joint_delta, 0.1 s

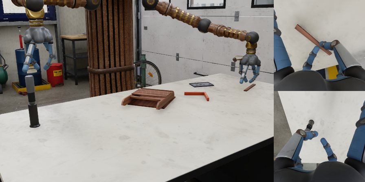R joints 86 93 -96 85 94 -84 -49, 569 -729 1032, -1 1 -100, 66 75 0, 20, tips 0 -20 179, 146 0 157, 0 19 179, -143 0 160. L joints 59 65 -84 62 65 -84 23, 740 580 811, 0 0 -100, -95 -33 0, 7, tips 0 13 179, 146 0 157, 0 -13 179, -146 0 158. Torso joints 366. Base. Camera 1903 -1074 1266, -81 53 -27, 55 84 -2

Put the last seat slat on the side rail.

R477508498418508500461499t500500500i500500500m500500500r496500496 L503503504509500492503500t500500500i500500500m500500500r500500500 T492 B500500500
